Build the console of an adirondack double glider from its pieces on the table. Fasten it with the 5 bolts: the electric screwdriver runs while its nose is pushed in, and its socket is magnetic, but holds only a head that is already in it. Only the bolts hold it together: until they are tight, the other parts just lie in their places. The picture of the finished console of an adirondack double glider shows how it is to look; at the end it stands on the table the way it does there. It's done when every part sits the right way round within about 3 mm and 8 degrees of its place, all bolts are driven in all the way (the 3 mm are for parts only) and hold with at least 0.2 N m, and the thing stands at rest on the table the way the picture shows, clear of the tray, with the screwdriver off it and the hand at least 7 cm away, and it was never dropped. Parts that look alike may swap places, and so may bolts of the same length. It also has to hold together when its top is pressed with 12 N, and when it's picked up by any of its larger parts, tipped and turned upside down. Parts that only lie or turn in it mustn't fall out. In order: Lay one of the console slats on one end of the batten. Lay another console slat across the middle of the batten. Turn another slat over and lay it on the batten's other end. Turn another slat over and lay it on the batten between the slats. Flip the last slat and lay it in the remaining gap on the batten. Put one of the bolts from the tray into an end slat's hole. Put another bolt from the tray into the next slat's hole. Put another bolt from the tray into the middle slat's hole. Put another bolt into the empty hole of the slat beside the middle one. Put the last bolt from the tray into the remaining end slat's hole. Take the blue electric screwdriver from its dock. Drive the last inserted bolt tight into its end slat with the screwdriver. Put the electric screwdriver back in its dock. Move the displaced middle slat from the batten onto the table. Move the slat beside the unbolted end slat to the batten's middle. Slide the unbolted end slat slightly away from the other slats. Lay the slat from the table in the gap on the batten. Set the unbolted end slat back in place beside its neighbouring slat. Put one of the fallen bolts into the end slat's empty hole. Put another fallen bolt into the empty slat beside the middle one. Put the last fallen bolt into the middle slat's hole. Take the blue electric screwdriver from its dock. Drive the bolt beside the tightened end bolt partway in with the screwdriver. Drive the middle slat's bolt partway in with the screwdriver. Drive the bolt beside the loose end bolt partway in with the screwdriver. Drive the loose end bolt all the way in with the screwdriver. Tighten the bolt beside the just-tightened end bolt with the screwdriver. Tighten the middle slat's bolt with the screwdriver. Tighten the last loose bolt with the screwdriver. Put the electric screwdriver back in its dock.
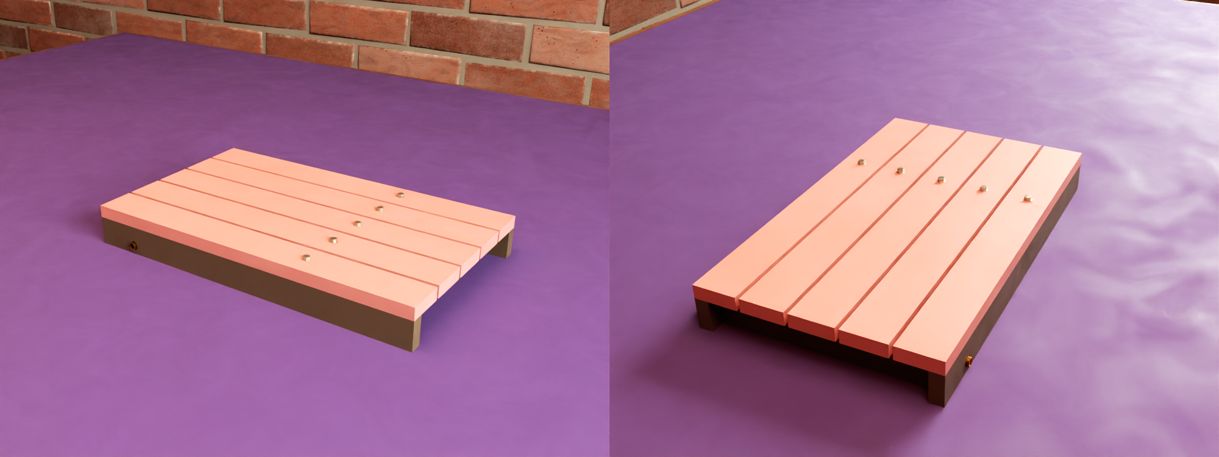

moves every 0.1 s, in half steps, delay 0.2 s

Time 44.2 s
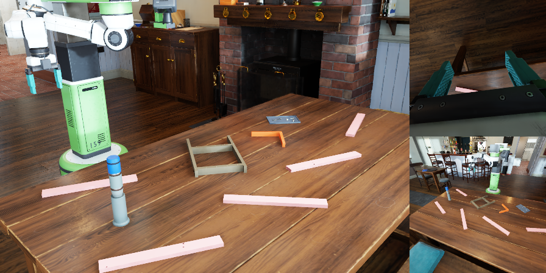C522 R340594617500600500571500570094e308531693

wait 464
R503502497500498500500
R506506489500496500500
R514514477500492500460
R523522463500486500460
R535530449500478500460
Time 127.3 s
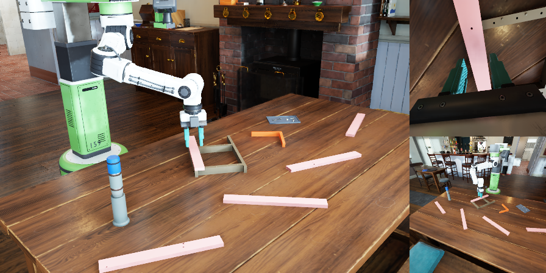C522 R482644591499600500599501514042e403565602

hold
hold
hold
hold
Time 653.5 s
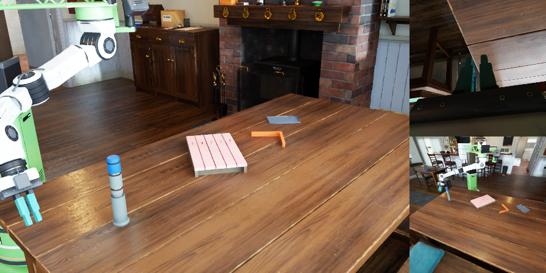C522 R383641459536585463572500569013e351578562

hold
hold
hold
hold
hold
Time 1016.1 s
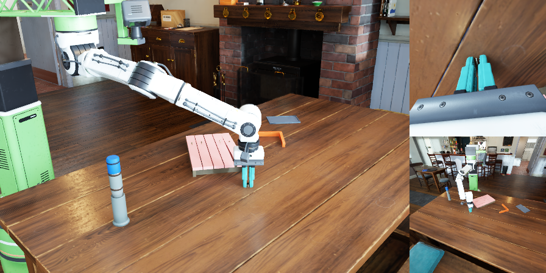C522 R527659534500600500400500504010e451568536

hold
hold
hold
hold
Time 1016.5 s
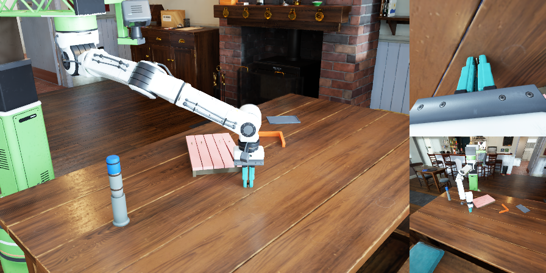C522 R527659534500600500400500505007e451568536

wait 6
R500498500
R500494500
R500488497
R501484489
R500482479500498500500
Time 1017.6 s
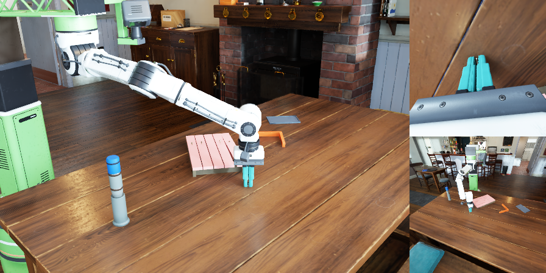C522 R527659534500600500400500505006e451568536

R500490467
R502500463
R501510472
R501512486
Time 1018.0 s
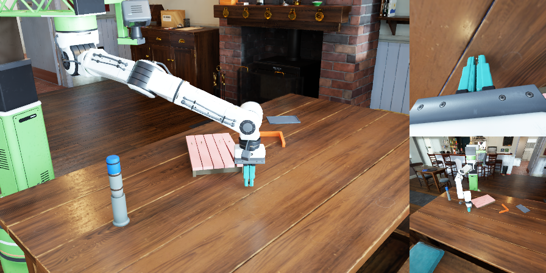C522 R527656529500600501400500504006e451567536

R500512494
R500510497500500500515
R499504499500500500507
hold
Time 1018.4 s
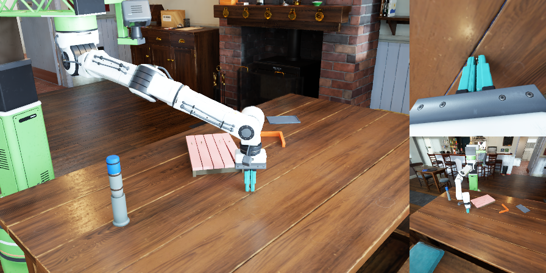C522 R528659526500600501400500504006e451571537

hold
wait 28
R500494500
R501484501
R500468500
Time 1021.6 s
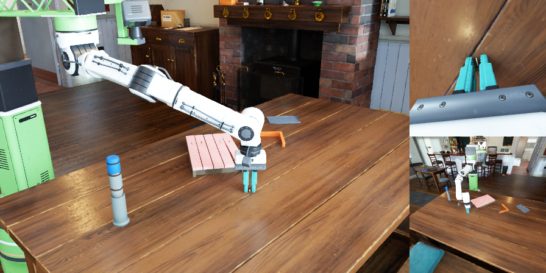C522 R527659526500600501400500504013e451571537

R499456499
R499448499496500498500
R500444503490500501505
R498450504482500500500
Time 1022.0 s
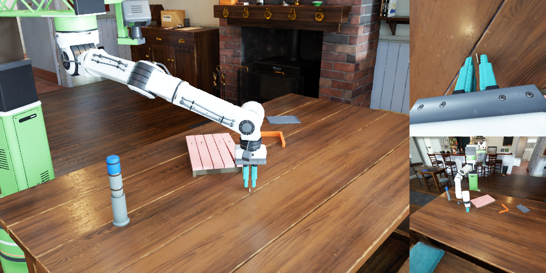C522 R527653526500600500400500504013e450567535

R498464504474500502500e505456506
R500476506464500502500
R501486510455500503500e525472531
R501492513452500503500e529488535
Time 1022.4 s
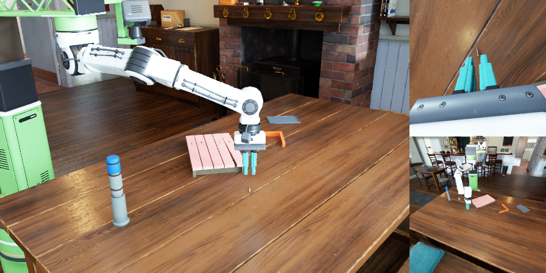C522 R527643526500599488400500504013e450556535

R501494510452500503500e531500537
R502492509452500503500e536502543
R499498511452500503500e539512549
R499502511455500503500e534522547
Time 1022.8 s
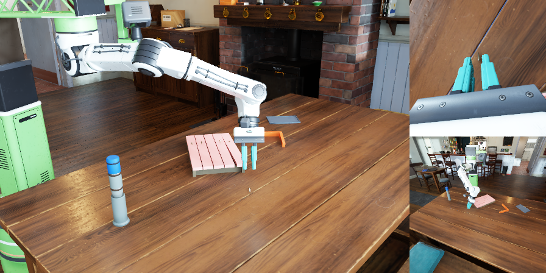C522 R527641528498589455400500504018e456552542

R498508510459500502500e530536543
R500518506467500503500e524542535
R500538506477500502500
R501538501487500501500
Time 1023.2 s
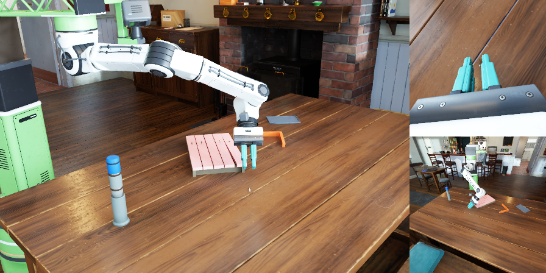C522 R527641530497570429400500504018e463556551

R501546504e506546516
R501532501
R500522500e499526499
R500512500
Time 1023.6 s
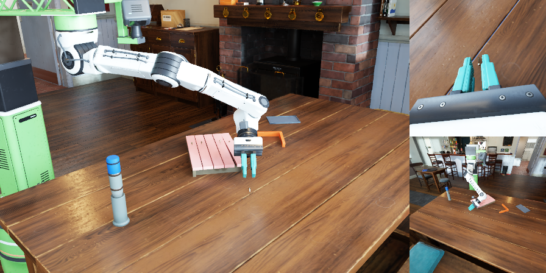C522 R528650531496562421400499504018e465566556

hold
hold
hold
hold
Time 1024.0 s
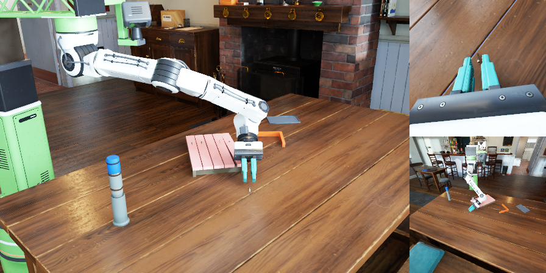C522 R528652531497562421400500504018e465569556

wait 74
R500500500500500500494
R499500499
R499502496
R499504490499500499504
R499508487
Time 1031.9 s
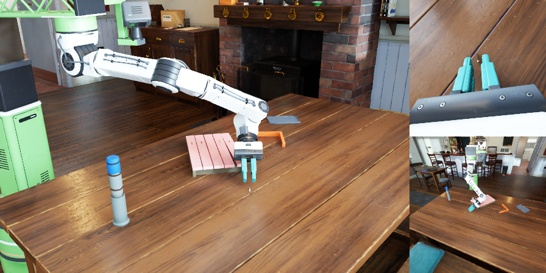C522 R528653531497562421400499504018e465570556

R498508486
R499508484
R499508487
R499508490
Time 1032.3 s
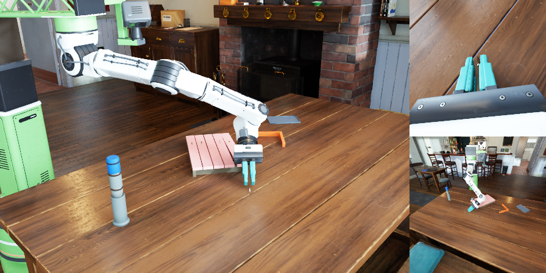C522 R528655528497561421400500504012e465571555

R499506493
R499504493
hold
R500502500
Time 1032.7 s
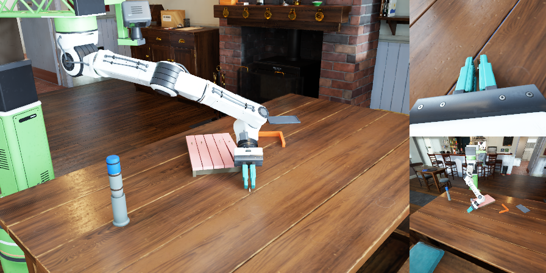C522 R527656526497561421400500504012e464572555

R499502501500500500488
hold
hold
hold
hold
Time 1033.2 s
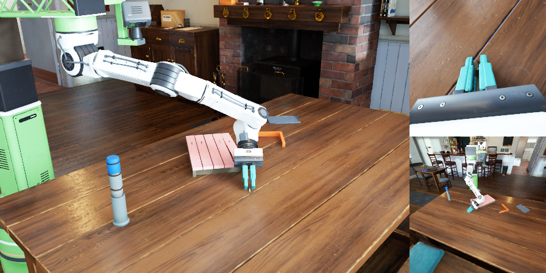C522 R527657526497561421400500504012e464572555

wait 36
R500496500
R501488501
R501472501
R499456501
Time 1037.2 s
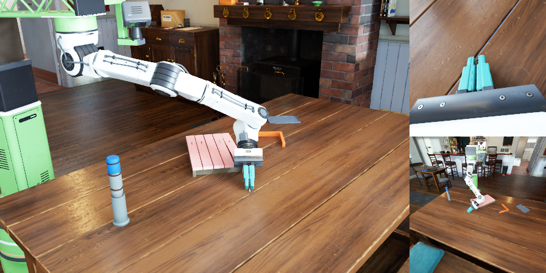C522 R527656526497561421400500504006e464572555

R498446507503496500500
R498442515508492500500
R493448531517486501500
R488456549525476501500
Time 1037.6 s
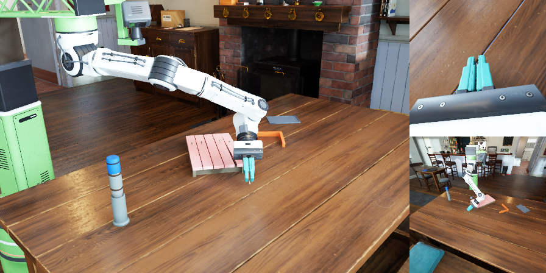C522 R527648527498562422400500503006e463566552

R484468569534466505500
R483480583539460508500
R480488588543458512500
R475492592546456515500
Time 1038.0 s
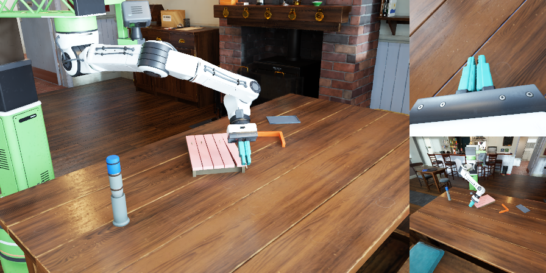C522 R525639536509575434401500485006e456553543

R473494592546454518500
R473498592543454521500
R473500592540454526500
R471502593538454530500
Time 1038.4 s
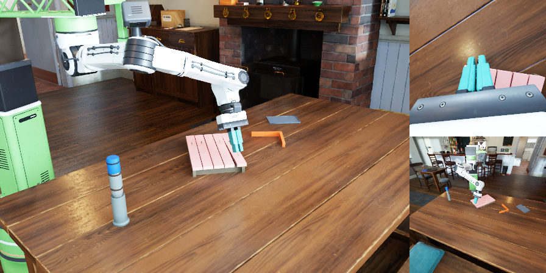C522 R520637556517592466411499454006e448550533

R470506592537456532500
R468512593534456534500
R467514595529454535500
R463512593526454538500
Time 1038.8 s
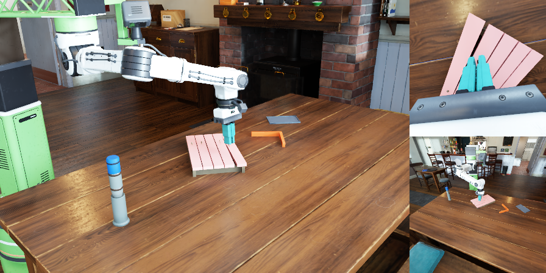C522 R513637575502600496431499427006e447556532

R462514586522456539500
R465518577518458541500
R470518565514464536500
R475518553510470529500
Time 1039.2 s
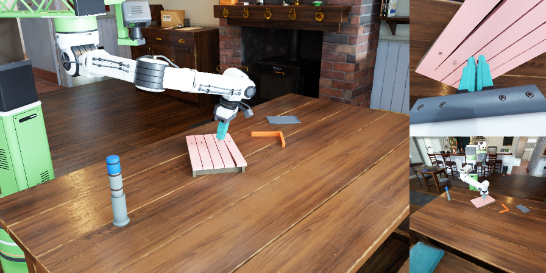C522 R506640594473596512460500408006e456566541

R483516535506480519500
R491514519502490511500
R495508507
R498502504500498500500
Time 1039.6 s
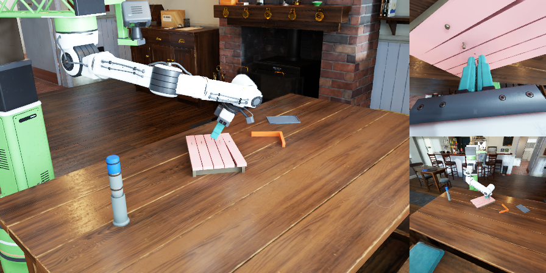C522 R500643606451586510481501402006e463573554

hold
R500498500500500500500
hold
hold
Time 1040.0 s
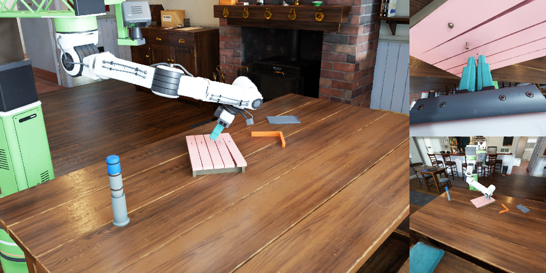C522 R500644607449585509483501401006e464574556

R500500500
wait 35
R501502501
R503506500
R503510500
R501512499
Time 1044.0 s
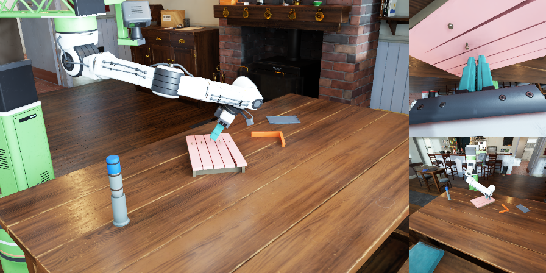C522 R500645607448585509483500401006e464575556

R500510500
R500506500
R500504500
R497504500
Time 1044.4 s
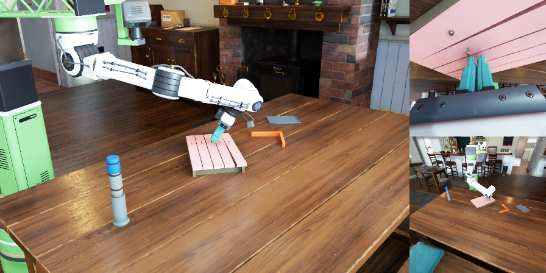C522 R500647607448585509483500401006e465576556

hold
R500500497
hold
R501500499
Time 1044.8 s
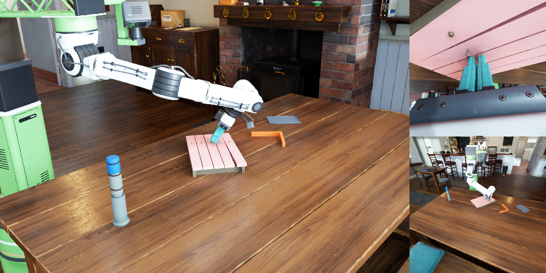C522 R500648607448585509483501401006e464576556

R503500500
R503500503
R500500503
R497500503
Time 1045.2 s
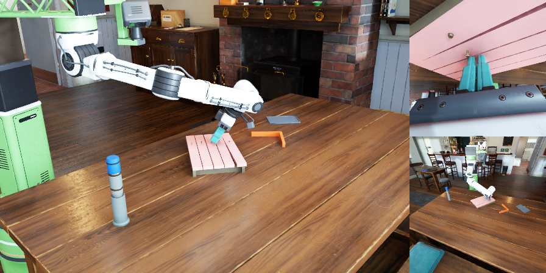C522 R500648606448585509483500401006e465576557

R496500501
hold
R499502499
R501502499
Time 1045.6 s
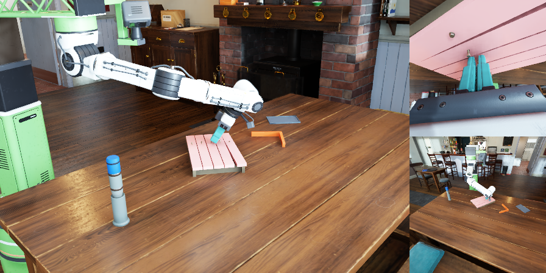C522 R500648607448585509483500401006e465576557

hold
hold
hold
hold
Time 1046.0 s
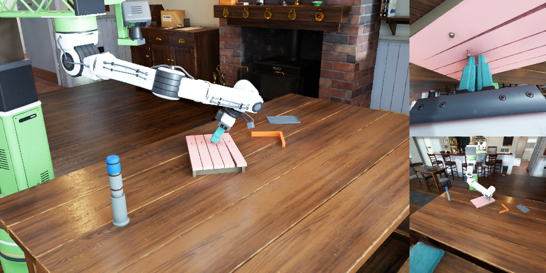C522 R500648607448585509483501401006e465576557

hold
hold
hold
R499498499
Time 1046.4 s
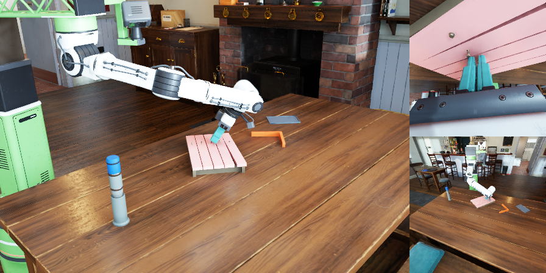C522 R500648607448585509483501401006e465576557

R499496499
hold
hold
R499502499
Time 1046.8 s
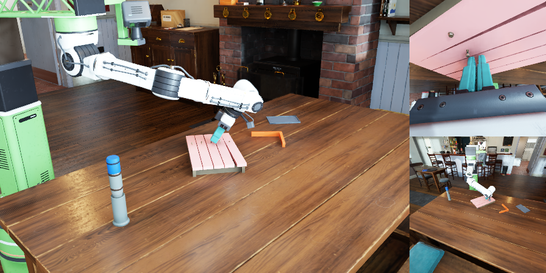C522 R500647607448585509483500401006e464576556

hold
hold
R501500501
hold
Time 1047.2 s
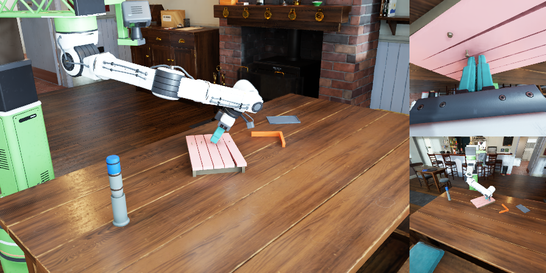C522 R500648606448585509483501401006e464576556

R503500503
hold
R500500503
R497502503
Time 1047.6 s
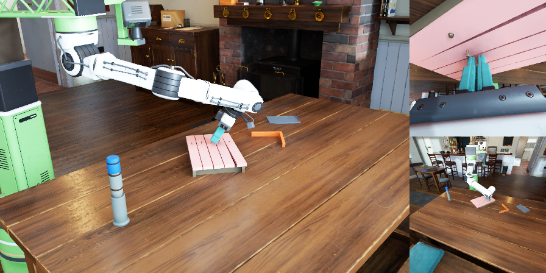C522 R500648607448585509483500401006e465576557

R496502501
R497502497
hold
hold
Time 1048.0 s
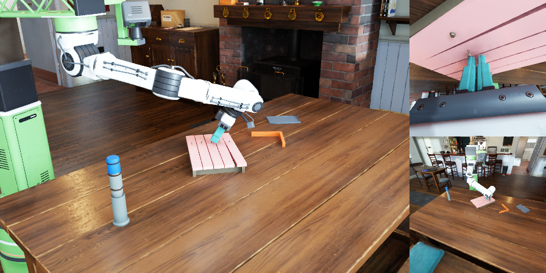C522 R500648607448585509483500401006e465576557

R500504497
hold
hold
hold
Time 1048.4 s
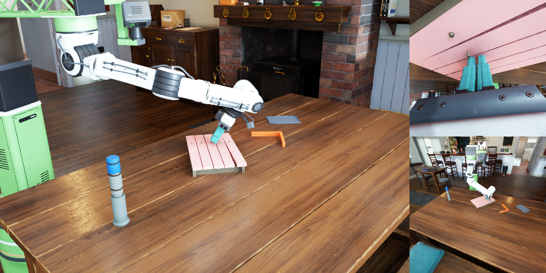C522 R500648607448585510483501401006e465576557

hold
hold
hold
R500502500
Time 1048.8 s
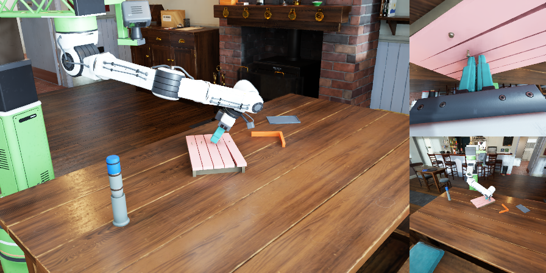C522 R500648607448585510483501401006e465576557

R499498499
hold
hold
hold
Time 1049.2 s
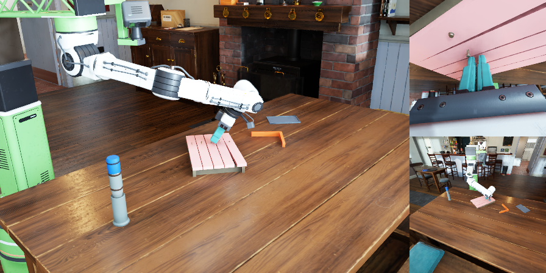C522 R500648607448585509483500401006e465576557

R499500499
hold
R501502499
hold
R503502503
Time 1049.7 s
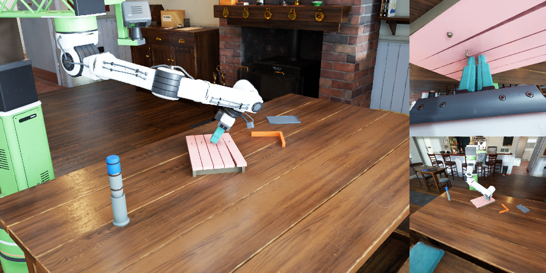C522 R500648606448585509483500401006e464576556

R501502504
R498502504
R496502501
hold
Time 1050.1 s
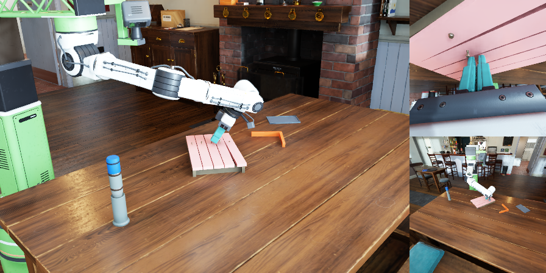C522 R500648607448585509483500401006e465576557

hold
R497502497
R499502499
R500502500
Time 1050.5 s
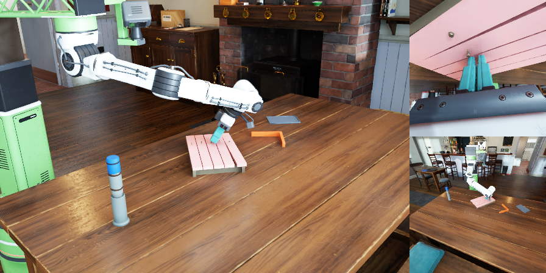C522 R500648607448585509483501401006e465576557

R501502501
hold
hold
hold
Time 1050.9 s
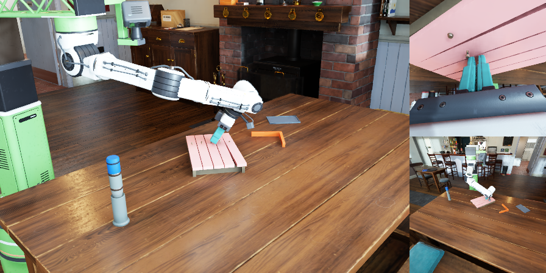C522 R500648607448585509483500401006e464577557

hold
hold
R500498500500500500514
R500498500500500500507
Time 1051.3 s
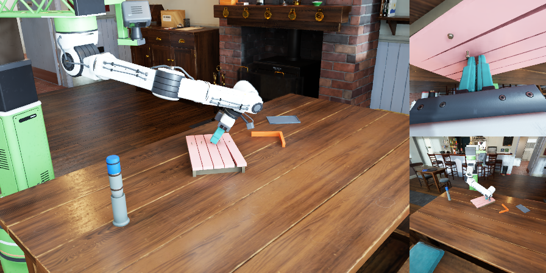C522 R500648607448585509483500401006e464577557

hold
hold
hold
hold
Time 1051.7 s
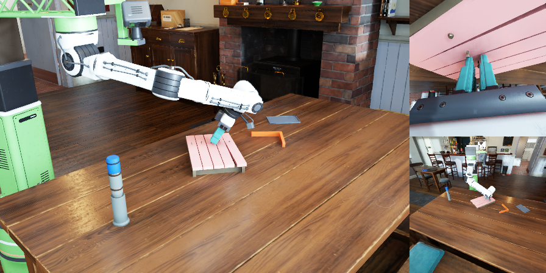C522 R500648607448585509483500401013e465577557

hold
hold
hold
hold
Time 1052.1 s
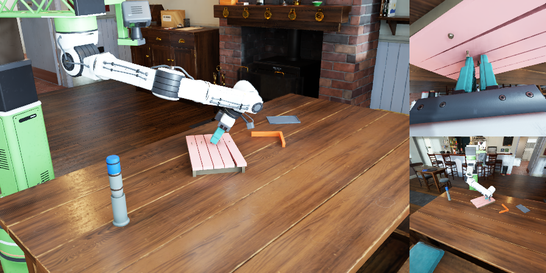C522 R500648607448585509483500401013e465577557

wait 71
R500494500
R500486500500500500539
R495476491500502497500
R488466481499506496500
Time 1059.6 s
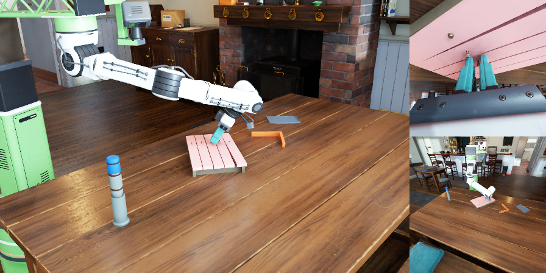C522 R500648607448585509483500401013e465576557

R479456462499512496500
R469452445497518494500
R458452430498522491500
R452454422498524491500
